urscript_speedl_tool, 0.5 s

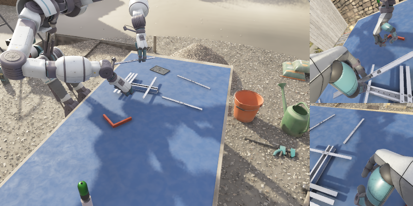R -195 848 1279, -18 83 54, 88 37 -28, 13, tips 24 34 134, 26 82 135, 9 54 92. L -86 725 1506, -1 100 0, -34 -1 94, 10, tips 21 -41 153, 34 -70 155, 9 -71 154. Base. Camera 968, 1 59 81, 100 -2 0

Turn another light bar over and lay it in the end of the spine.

speedl(in_tool([0.000, 0.000, 0.000, 0.00, 0.00, 0.00]), a=5) # right
rq_move(226) # right
set_thumb([0.000, 0.000, 0.000]) # right
set_index([0.000, 0.000, 0.000]) # right
set_middle([0.000, 0.000, 0.000]) # right
speedl(in_tool([0.025, -0.017, 0.002, -0.01, -0.01, 1.08]), a=5) # left
rq_move(255) # left
set_thumb([0.000, 0.000, 0.000]) # left
set_index([0.000, 0.000, 0.000]) # left
set_middle([0.000, 0.000, 0.000]) # left
set_base([0.000, 0.000, 0.000])
